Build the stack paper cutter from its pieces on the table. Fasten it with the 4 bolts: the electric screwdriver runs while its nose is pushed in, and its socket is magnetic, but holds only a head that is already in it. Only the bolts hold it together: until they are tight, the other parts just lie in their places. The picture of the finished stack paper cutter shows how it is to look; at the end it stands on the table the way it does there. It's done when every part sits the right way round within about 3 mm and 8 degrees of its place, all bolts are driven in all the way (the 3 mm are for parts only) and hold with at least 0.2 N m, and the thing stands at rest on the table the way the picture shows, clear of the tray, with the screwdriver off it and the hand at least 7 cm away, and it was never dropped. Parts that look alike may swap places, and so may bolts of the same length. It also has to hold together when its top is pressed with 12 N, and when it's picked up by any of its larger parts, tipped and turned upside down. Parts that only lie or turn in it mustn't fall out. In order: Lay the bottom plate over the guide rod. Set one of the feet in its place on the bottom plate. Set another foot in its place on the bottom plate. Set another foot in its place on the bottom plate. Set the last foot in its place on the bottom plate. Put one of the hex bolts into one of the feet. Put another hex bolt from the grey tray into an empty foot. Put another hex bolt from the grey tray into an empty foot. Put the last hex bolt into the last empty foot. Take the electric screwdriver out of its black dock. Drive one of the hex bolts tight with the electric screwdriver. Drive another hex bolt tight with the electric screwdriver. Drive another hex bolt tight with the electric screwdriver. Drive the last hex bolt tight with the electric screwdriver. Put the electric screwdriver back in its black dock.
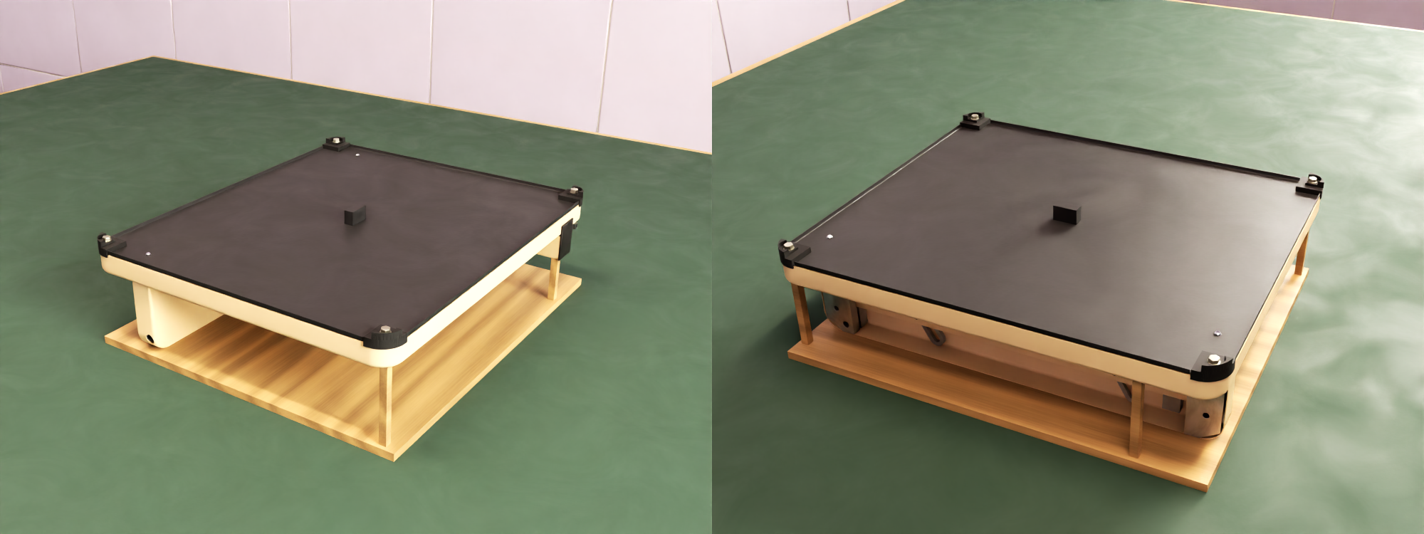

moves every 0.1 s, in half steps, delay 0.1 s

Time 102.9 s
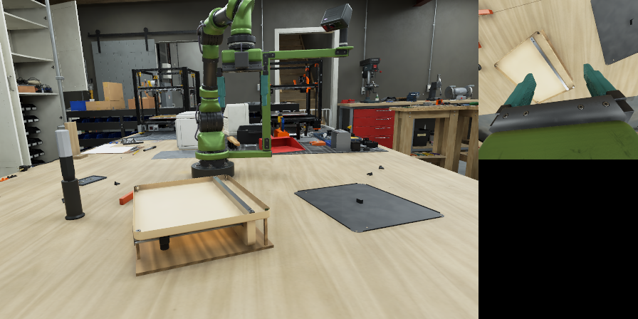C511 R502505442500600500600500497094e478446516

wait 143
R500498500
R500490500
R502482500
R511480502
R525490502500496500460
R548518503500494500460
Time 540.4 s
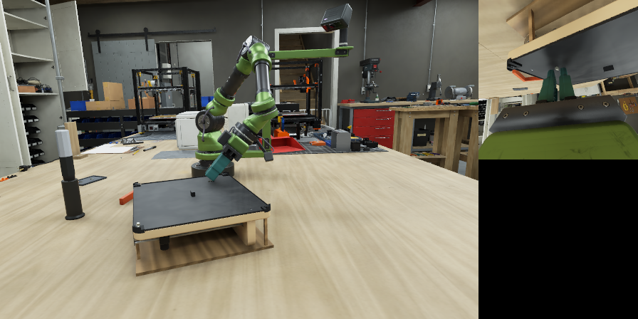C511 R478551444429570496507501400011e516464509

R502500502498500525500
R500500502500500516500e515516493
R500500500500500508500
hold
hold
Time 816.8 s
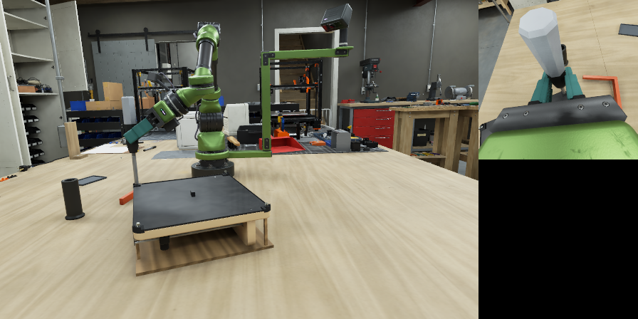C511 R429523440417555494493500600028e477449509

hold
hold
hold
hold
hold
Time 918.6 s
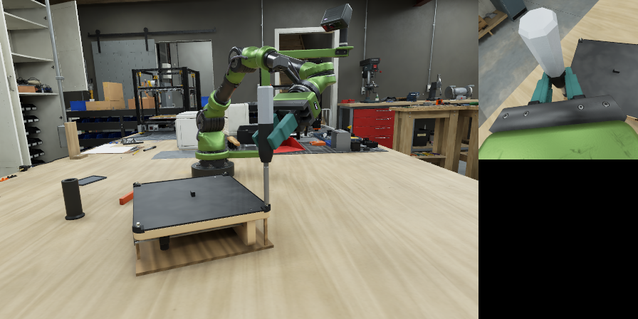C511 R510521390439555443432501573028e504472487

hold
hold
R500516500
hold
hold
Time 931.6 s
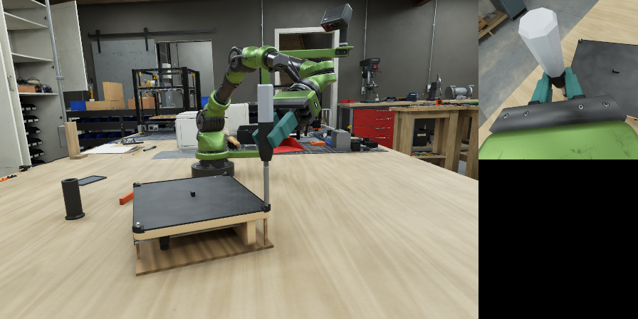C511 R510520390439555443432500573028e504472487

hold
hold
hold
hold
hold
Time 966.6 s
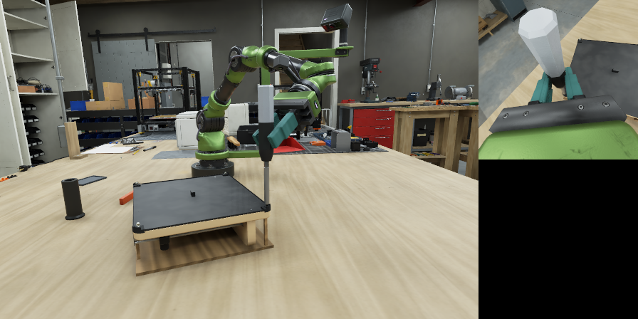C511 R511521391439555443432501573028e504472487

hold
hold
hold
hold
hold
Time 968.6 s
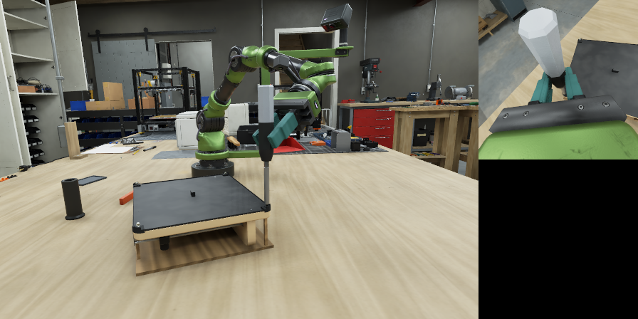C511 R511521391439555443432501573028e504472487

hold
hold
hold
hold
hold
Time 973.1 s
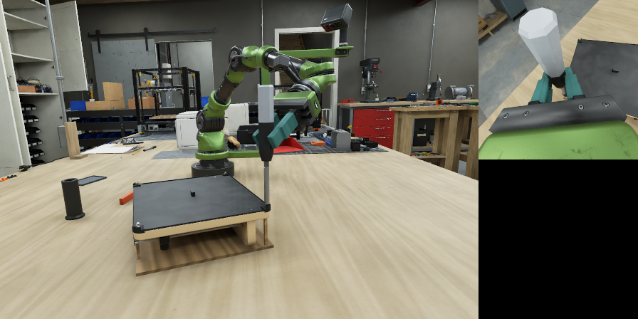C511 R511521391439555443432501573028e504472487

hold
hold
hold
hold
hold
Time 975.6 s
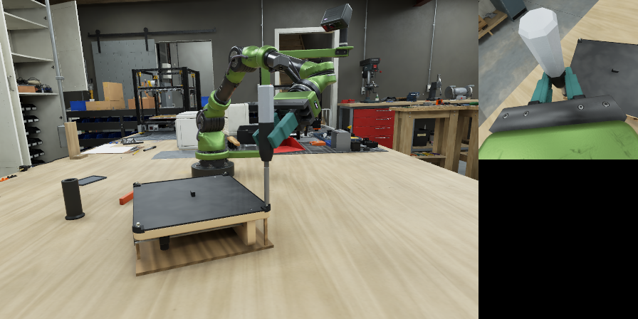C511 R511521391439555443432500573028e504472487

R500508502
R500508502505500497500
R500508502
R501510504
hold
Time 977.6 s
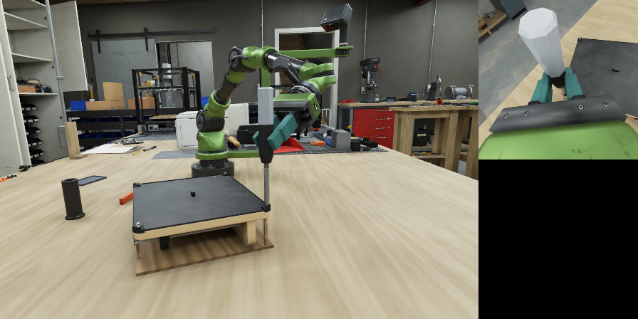C511 R510522391439555443432500573028e504472487

hold
hold
hold
hold
hold
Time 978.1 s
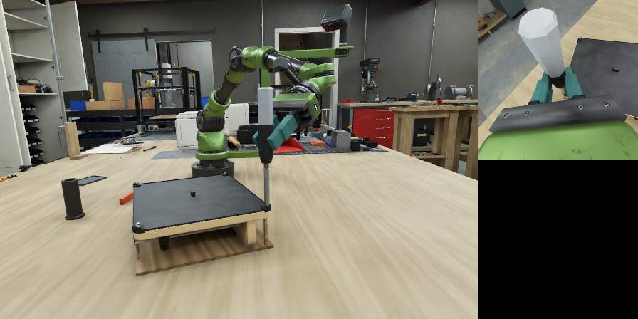C511 R510522391439555443432501573028e504472487

hold
hold
hold
hold
R503512505
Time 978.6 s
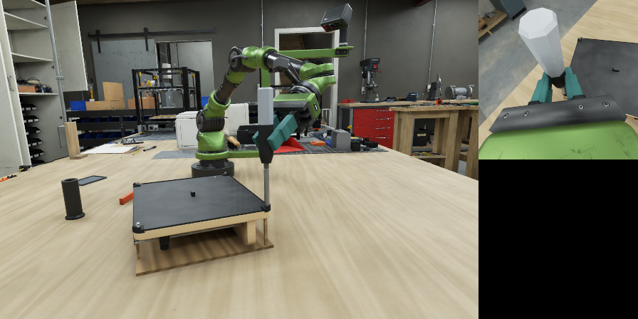C511 R510522391439555443432501573028e504472487

hold
R501510506
hold
R501510506
hold
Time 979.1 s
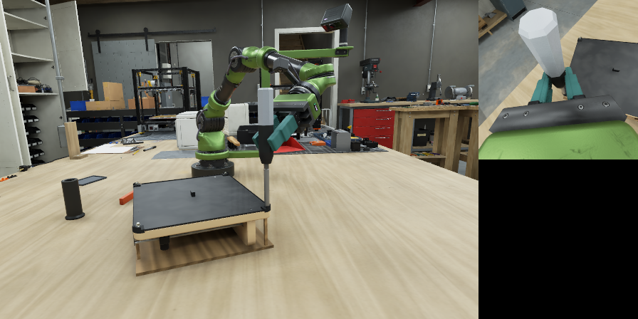C511 R510522391439555443432501573028e504472487

R501512506
hold
R501512506
hold
hold
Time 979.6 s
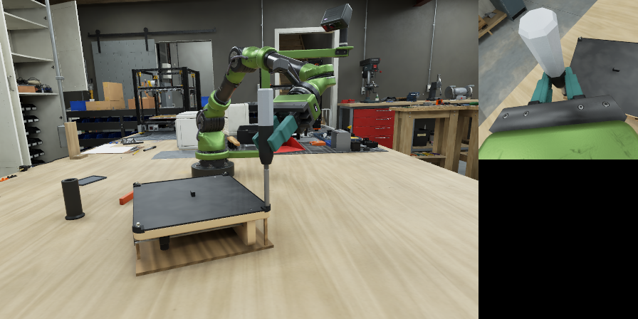C511 R510522391439555443432501573028e504472487

hold
hold
R501512506
hold
R501512504
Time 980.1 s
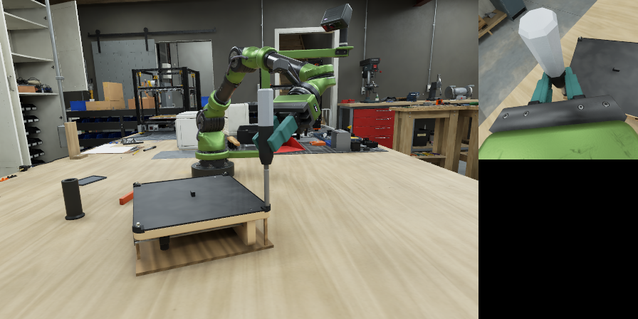C511 R510522391439555443432501573028e504472487

hold
hold
R501512506
hold
hold
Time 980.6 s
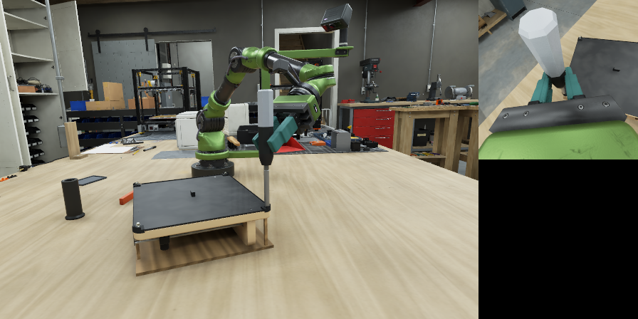C511 R510523391439555443432500573028e504472487

hold
R501512504
hold
hold
R501510506
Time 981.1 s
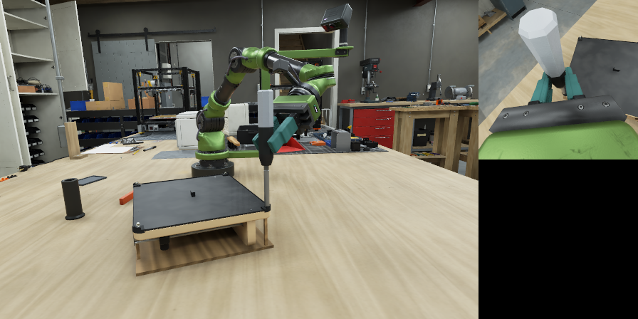C511 R510523391439556443432500573028e504472487

hold
hold
hold
hold
hold
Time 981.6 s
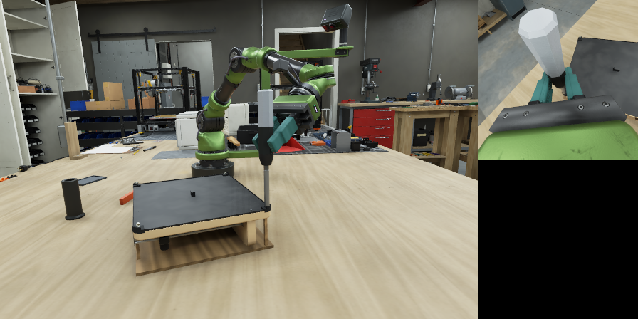C511 R510523391439555443432500573028e504472487

hold
hold
hold
hold
hold
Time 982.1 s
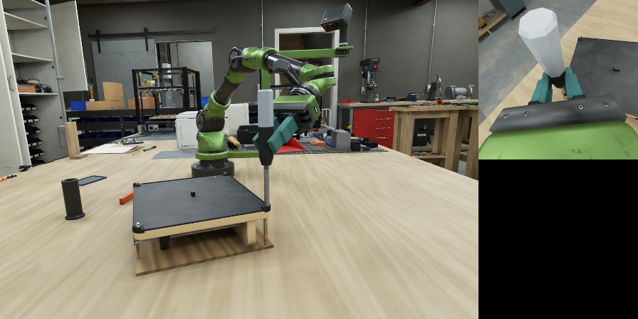C511 R510523391439555443432500573028e504472487

hold
hold
hold
hold
hold
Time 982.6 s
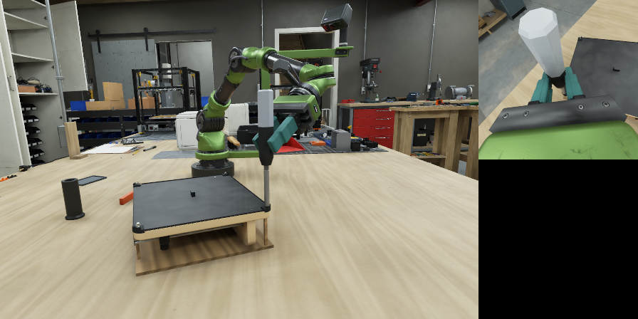C511 R510523391439555443432500573028e504472487

hold
hold
hold
hold
hold
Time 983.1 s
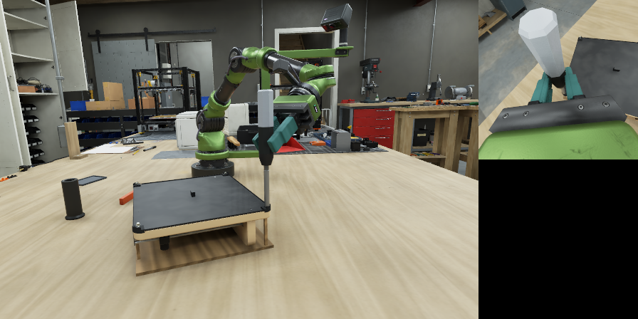C511 R510523391439555443432500573028e504472487

hold
hold
hold
hold
hold
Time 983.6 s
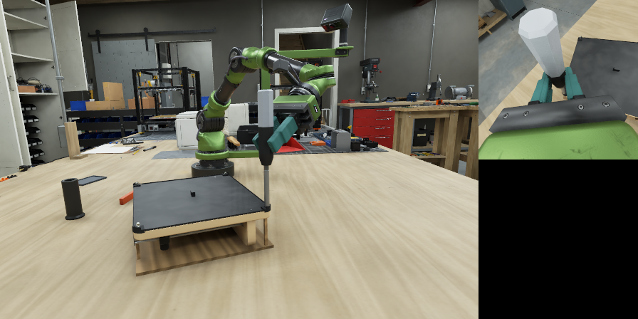C511 R510523391439555443432500573028e504472487

hold
hold
hold
hold
hold
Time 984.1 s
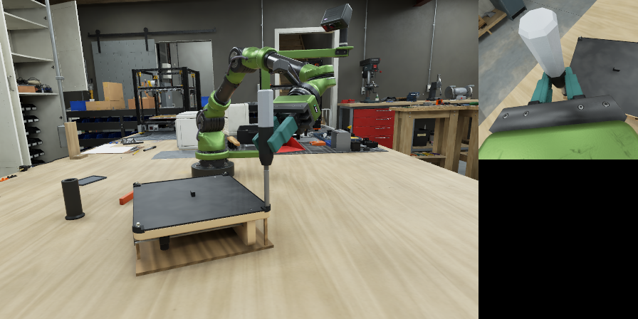C511 R510523391439555443432500573028e504472487

hold
hold
hold
hold
hold
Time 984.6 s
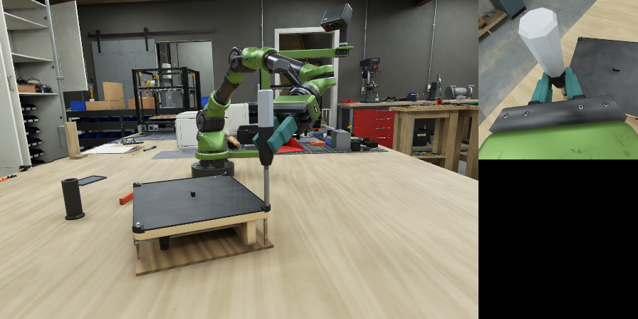C511 R510523391439555443432500573028e504472487

hold
hold
hold
hold
hold
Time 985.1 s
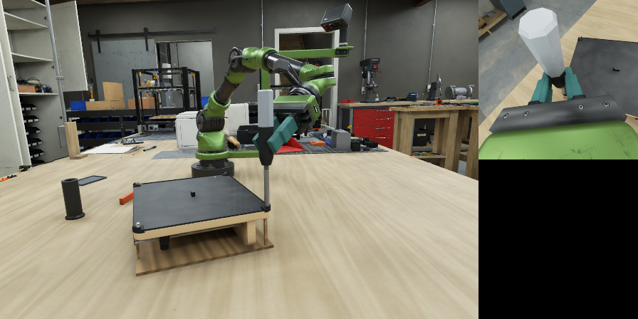C511 R510523391439555443432500573028e504472487

hold
hold
hold
hold
hold
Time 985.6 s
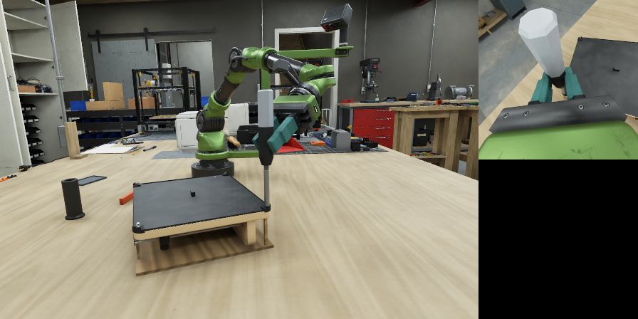C511 R510523391439555443432500573028e504472487

hold
hold
hold
hold
hold
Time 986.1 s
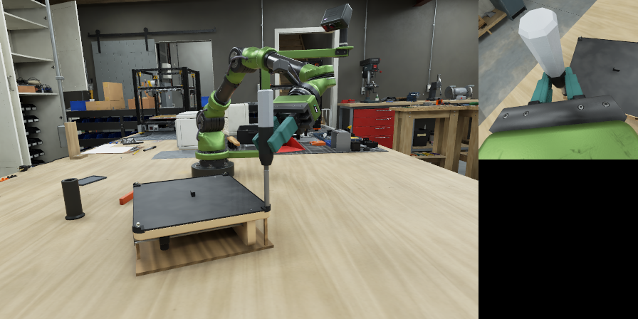C511 R510523391439555443432500573028e504472487

hold
hold
hold
hold
hold
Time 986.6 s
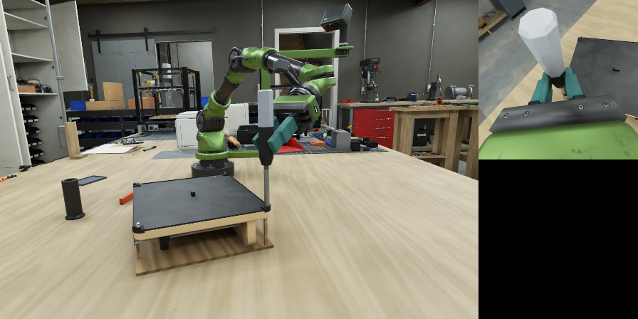C511 R510523391439555443432500573028e504472487

hold
hold
hold
hold
hold
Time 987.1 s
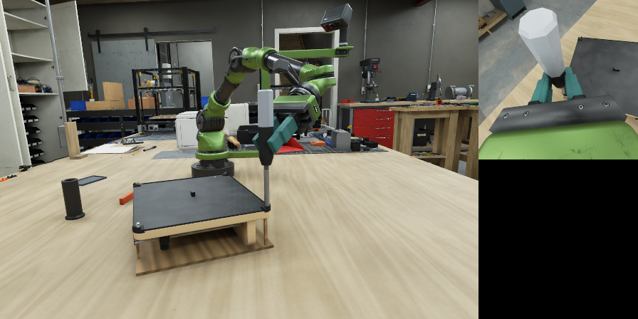C511 R510523391439555443432500573028e504472487

hold
hold
hold
hold
hold
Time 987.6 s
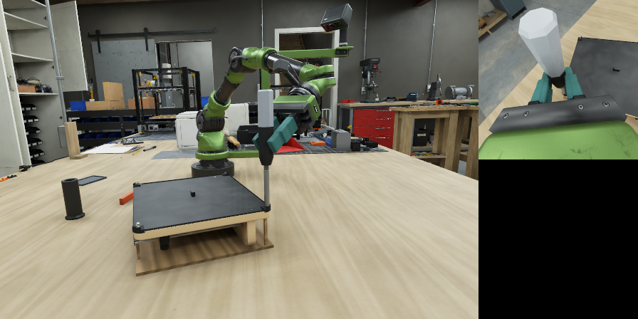C511 R510523391439555443432500573028e504472487

hold
hold
hold
hold
hold
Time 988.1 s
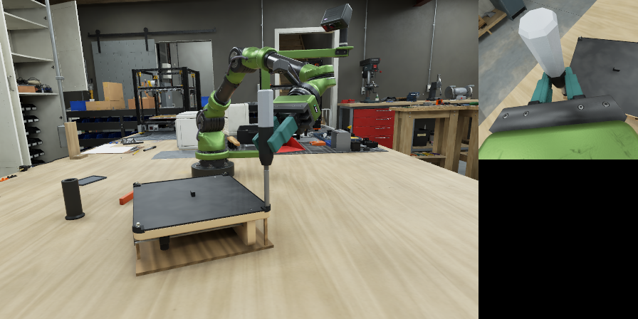C511 R510523391439555443432500573028e504472487

hold
hold
hold
hold
hold
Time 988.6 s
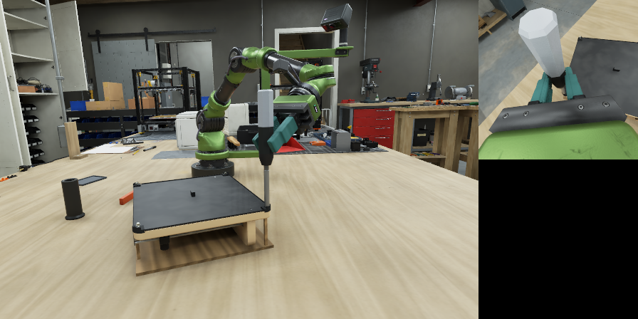C511 R510523391439555443432500573028e504472487

hold
hold
hold
hold
hold
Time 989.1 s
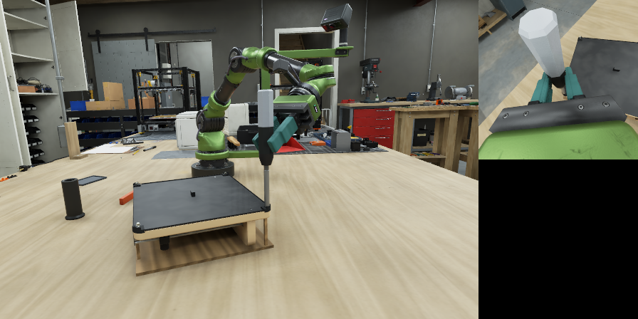C511 R510523391439555443432500573028e504472487

hold
hold
hold
hold
hold
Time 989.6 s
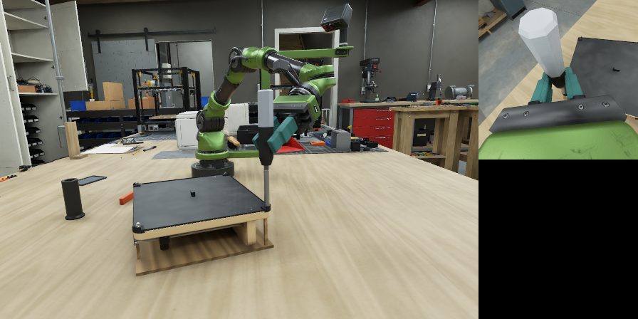C511 R510523391439555443432500573028e504472487

hold
hold
hold
hold
hold
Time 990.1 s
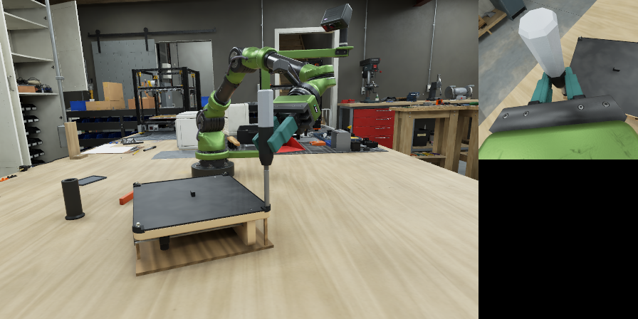C511 R510523391439555443432500573028e504472487

hold
hold
hold
hold
hold
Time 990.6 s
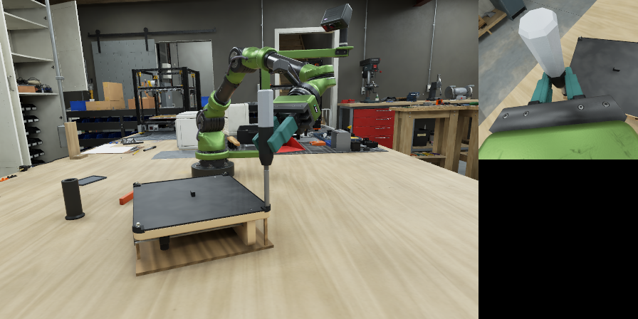C511 R510523391439555443432500573028e504472487

hold
hold
hold
hold
hold
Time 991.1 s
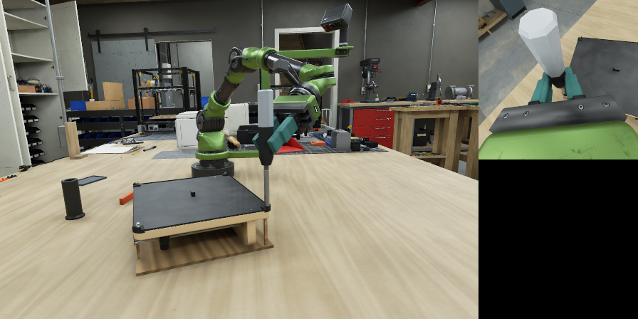C511 R510523391439555443432500573028e504472487

hold
hold
hold
hold
hold
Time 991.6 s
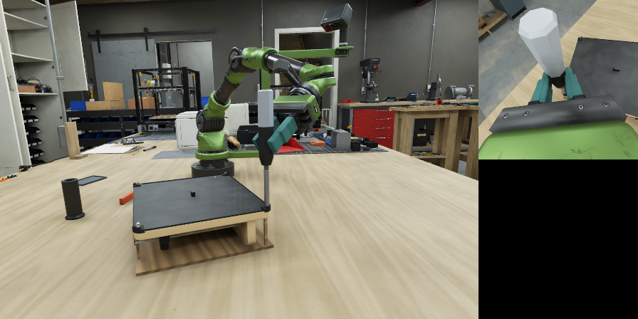C511 R510523391439555443432500573028e504472487

hold
hold
hold
hold
hold
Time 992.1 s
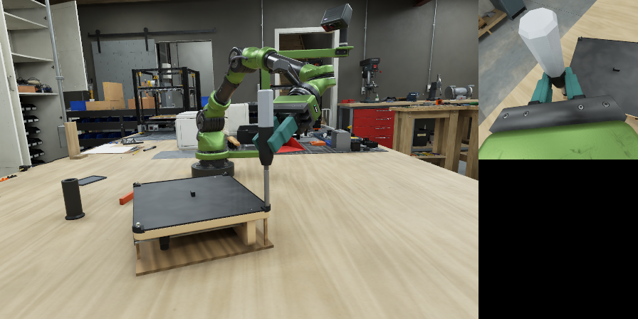C511 R510523391439555443432500573028e504472487

hold
hold
hold
hold
hold
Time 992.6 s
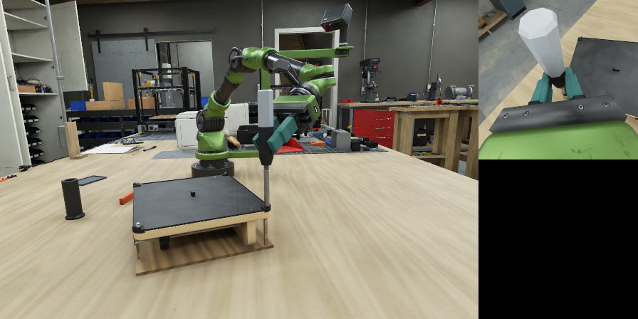C511 R510523391439555443432500573028e504472487

hold
hold
hold
hold
hold
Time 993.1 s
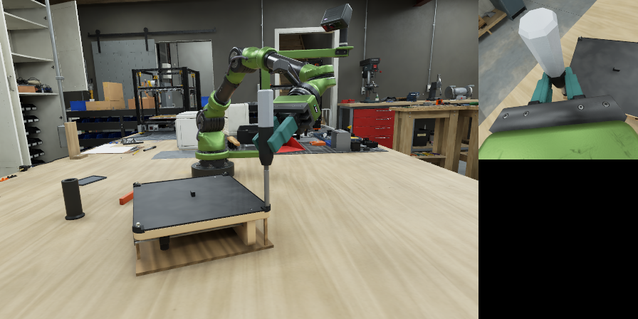C511 R510523391439555443432500573028e504472487

hold
hold
hold
hold
hold
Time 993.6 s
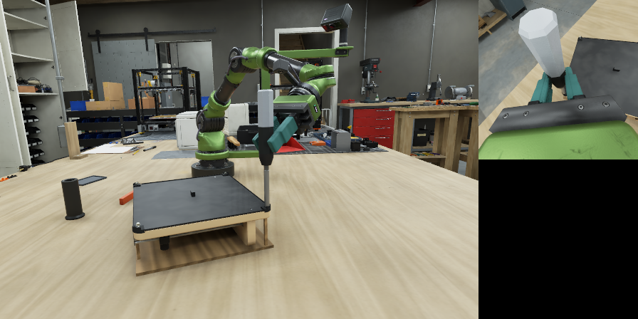C511 R510523391439555443432500573028e504472487

hold
hold
hold
hold
hold
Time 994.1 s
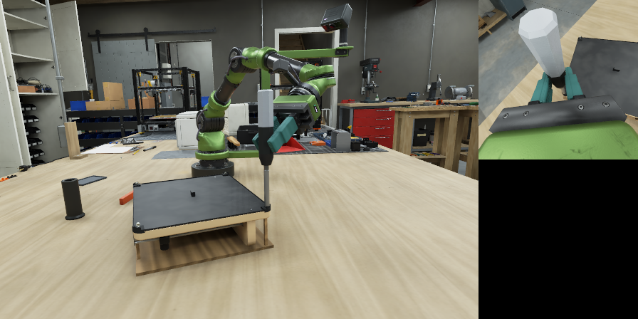C511 R510523391439555443432500573028e504472487

R501508504
R501502504
R500500502
R500498502
R500496502
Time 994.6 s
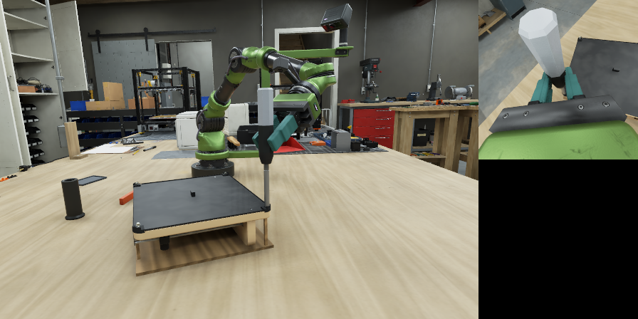C511 R510522390439556444432500573028e504472487

R500494502
R500492502
R500484502
R500476502
R497462503
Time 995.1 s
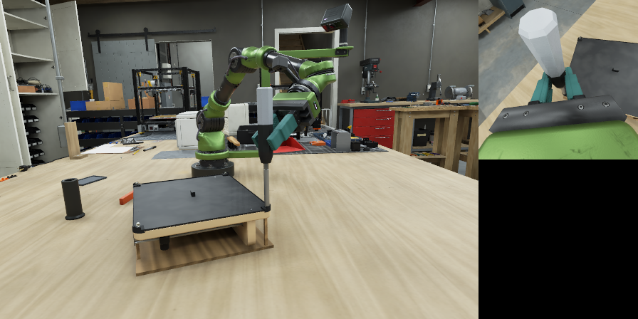C511 R510521390439557444432499573028e504472486

R485462497500498500500
R458470487498496500500
R434482480498494500500
R417494476500494500500
R410500474500492500500
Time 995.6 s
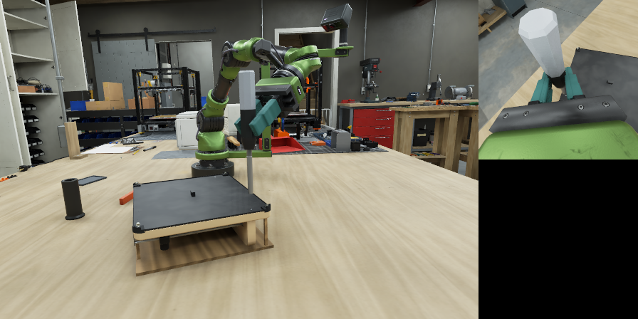C511 R498514387442558443429499571028e496467488

R406500474500492500500
R406498476500492500500
R406498476498492500500
R406498476498492500500
R406500476500492500500
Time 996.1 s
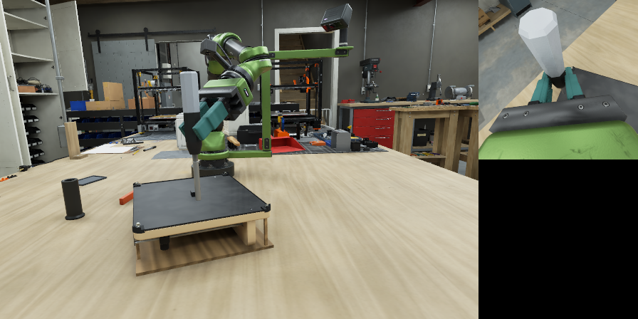C511 R473515380446557438424499565028e484462488

R406498476500492500500
R408500476500492500500
R417502476500494500500
R445510482500496502500
R473516492
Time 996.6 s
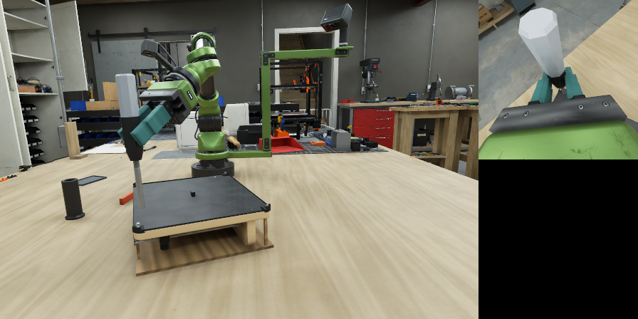C511 R452515374450558436421499561028e474462487

R493512497
R498504500498500500500
hold
hold
hold
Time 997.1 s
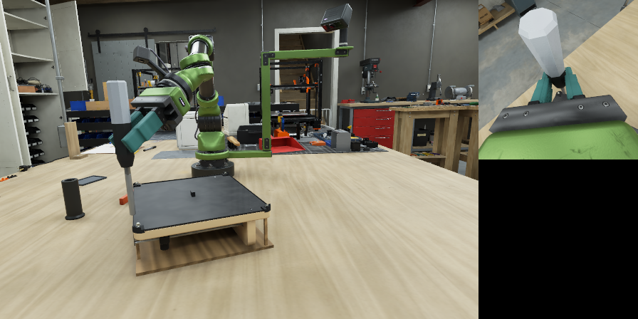C511 R450518374450557435420499560028e473463486

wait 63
R503500495
R513506485498500500500
R522510479496500501500
R517506484
R506502492
